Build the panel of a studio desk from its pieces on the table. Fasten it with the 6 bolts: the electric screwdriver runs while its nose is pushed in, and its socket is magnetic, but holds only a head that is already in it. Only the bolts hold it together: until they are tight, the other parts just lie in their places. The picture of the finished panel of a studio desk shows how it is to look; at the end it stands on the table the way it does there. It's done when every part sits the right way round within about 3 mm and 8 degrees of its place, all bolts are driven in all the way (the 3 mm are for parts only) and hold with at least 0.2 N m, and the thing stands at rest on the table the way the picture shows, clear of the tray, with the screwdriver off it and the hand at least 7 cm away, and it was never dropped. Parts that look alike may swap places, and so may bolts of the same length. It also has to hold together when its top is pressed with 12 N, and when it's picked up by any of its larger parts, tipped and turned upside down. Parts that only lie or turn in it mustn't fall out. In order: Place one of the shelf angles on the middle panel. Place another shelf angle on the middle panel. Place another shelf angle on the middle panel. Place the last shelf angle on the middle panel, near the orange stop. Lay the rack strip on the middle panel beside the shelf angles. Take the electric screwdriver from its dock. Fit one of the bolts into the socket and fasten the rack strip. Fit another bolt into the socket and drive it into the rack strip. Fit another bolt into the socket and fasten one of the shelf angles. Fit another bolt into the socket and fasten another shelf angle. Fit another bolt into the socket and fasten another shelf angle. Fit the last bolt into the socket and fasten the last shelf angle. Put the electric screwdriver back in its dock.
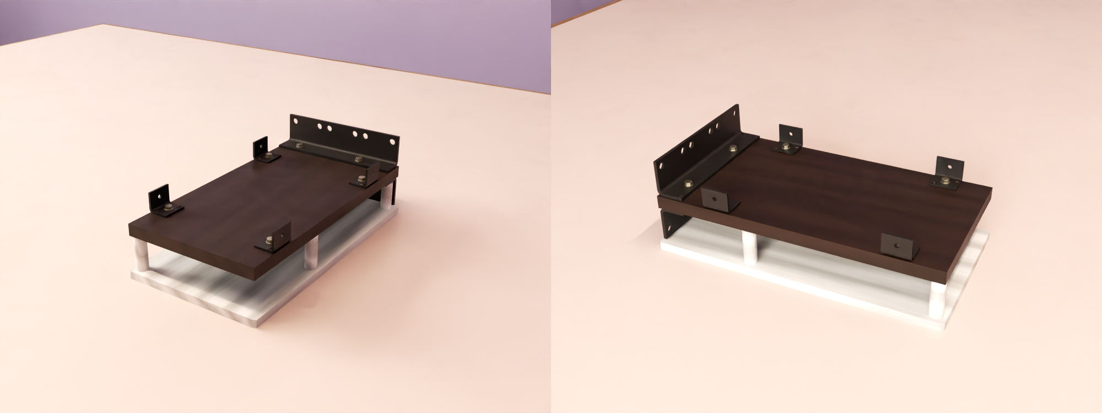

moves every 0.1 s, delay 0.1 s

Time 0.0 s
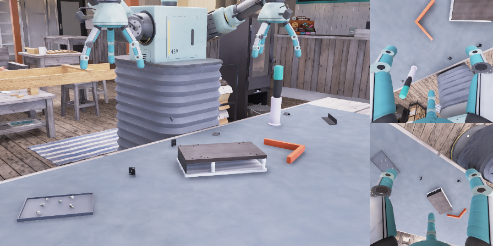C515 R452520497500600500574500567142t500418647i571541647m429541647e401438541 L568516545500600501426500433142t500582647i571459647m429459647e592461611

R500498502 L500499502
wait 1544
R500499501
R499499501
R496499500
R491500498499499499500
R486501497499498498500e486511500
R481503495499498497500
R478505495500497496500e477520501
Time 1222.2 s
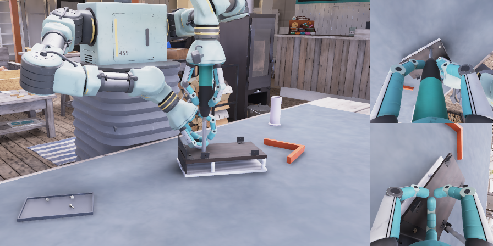C515 R518577503569572504539468414011t500486633i512507633m488507633e414523472 L513541478500600500402500479027t500521646i519489646m481489646e535480545

Lt501479490
Lt501479489i467517476
Lt501479489
Lt501479490
Lt501479489i466517475
Lt501479489
Lt501479490
Lt501479489i467517476
Lt501479489
Lt501479489
Lt501479489i466517475
Lt501479489
Lt501479490
Lt501479489i467517476
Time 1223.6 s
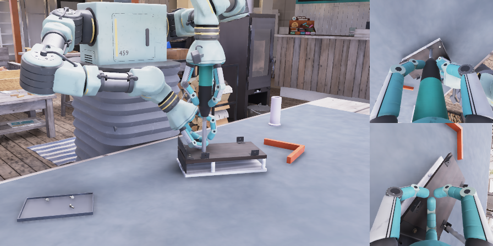C515 R518577503569572504539468414011t500486633i512507633m488507633e414523472 L513541478500600500402500479027t500521646i519489646m481489646e535480545

Lt501479489
Lt501479489
Lt501479489
Lt501479489
Rm489499504 Lt501479489
Lt501479489
Lt501479490
Lt501479490
Lt501479489
Lt501479489
Lt501479489
Rm489498504 Lt501479489
Lt501479489
Lt501479489
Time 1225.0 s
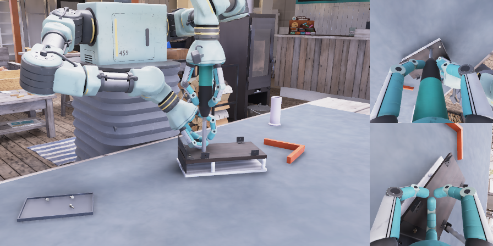C515 R518577503569572504539468414011t500486633i512507633m488507633e414523472 L513541478500600500402500479027t500521646i519489646m481489646e535480545

Lt501479490
Lt501479490
Lt501479489
Lt501479489
Lt501478489
Lt501479489
Lt501479489i466517476
Lt501479489
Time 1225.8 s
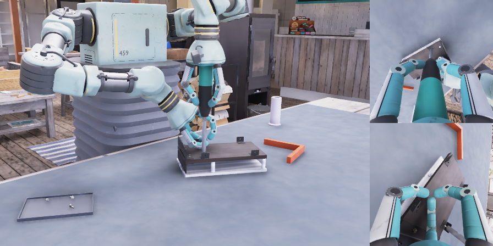C515 R518577503569572504539468414011t500486633i512507633m488507633e414523472 L513541478500600500402500479027t500521646i519489646m481489646e535480545

Lt501479489
Lt501479489
Lt501479489
Lt501479489
Lt501479489
Lt501479489
Lt501479489
Lt501479489
Lt501479489
Lt501479489
Lt501479489
Lt501479489
Lt501479489
Lt501479489
Lt501479489
Lt501479489
Lt501479489
Lt501479489
Lt501479489
Lt501479489
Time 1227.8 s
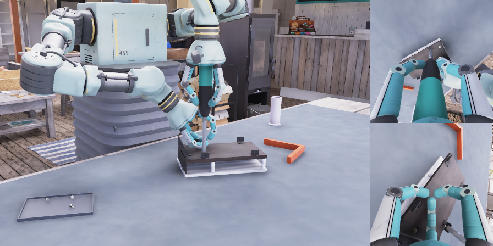C515 R518577503569572504539468414011t500486633i512507633m488507633e414523472 L513541478500600500402500479027t500521646i519489646m481489646e535480545

Lt501479489
Lt501479489
Lt501479489
Lt501479489
Lt501479489
Lt501479489
Lt501479489
Lt501479489
Lt501479489
Lt501479489
Lt501479489
Lt501479489
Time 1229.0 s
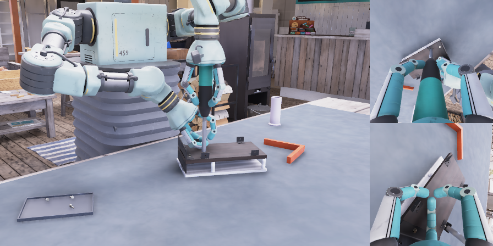C515 R518577503569572504539468414011t500486633i512507633m488507633e414523472 L513541478500600500402500479027t500521646i519489646m481489646e535480545

Lt501479489
Lt501479489
Lt501479489
Lt501479489
Lt501479489
Rm488498505 Lt501479489m533515478
Lt501479489
Lt501479489
Lt501479489i467516476
Rm489497504 Lt501479489
Lt501479489
Rm489497503 Lt501479489
Lt501479489
Lt501479489
Lt501479489
Lt501479489
Rm488498503 Lt501479489
Lt501479489
Lt501479489
Lt501479489
Lt501479489
Lt501479489
Lt501479489
Lt501479489
Lt501479489
Lt501479489
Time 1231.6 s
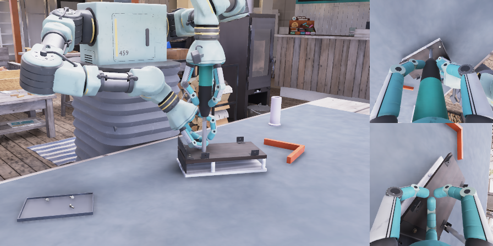C515 R518577503569572504539468414011t500486633i512507633m489507633e414523472 L513541478500600500402500479027t500521646i519489646m481489646e535480545

Lt501479489
Lt501479489
Lt501479489
Lt501479489
Lt501479489
Lt501479489
Lt501479489
Lt501479489
Lt501479489
Lt501479489
Lt501479489
Lt501479489
Lt501479489
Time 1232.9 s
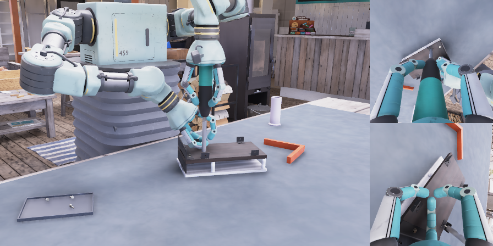C515 R518577503569572504539468414011t500486633i512507633m489507633e414523472 L513541478500600500402500479027t500521646i519489646m481489646e535480545

Rm487498504 Lt501479489
Lt501479489
Lt501479489
Lt501479489
Lt501479489
Lt501479489
Lt501479489
Lt501479489
Lt501479489
Lt501479489
Lt501479489
Rm488498504 Lt501479489
Lt501479489
Lt501479489
Lt501479489m532515477
Lt501479489
Lt501479489
Lt501479489i466516476
Lt501479489
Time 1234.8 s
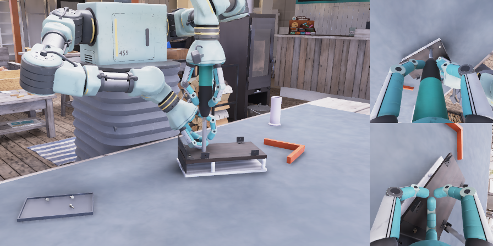C515 R518577503569572504539468414011t500486633i512507633m488507633e414523472 L513541478500600500402500479027t500521646i519489646m481489646e535480545

L501499502t501479489
L501500501t501479489
Lt501479489
L501500501t501479489
L501500501t501479489
L501500501t501479489
